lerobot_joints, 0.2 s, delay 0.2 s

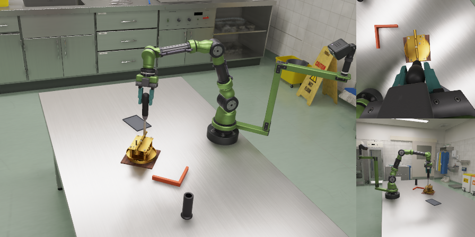R joints 47 15 -5 83 -10 90 -95, 321 -313 281, 27 6 -96, 22 -97 0, 38. Camera 1715 333 1079, -82 -28 -50, -36 93 7
{"j1.pos": 47.0, "j2.pos": 15.3, "j3.pos": -5.4, "j4.pos": 83.0, "j5.pos": -10.0, "j6.pos": 90.2, "j7.pos": -95.1, "grip.pos": 40}

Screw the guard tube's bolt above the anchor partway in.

{"j1.pos": 46.9, "j2.pos": 15.4, "j3.pos": -5.4, "j4.pos": 83.7, "j5.pos": -9.6, "j6.pos": 89.5, "j7.pos": -94.9, "grip.pos": 0}
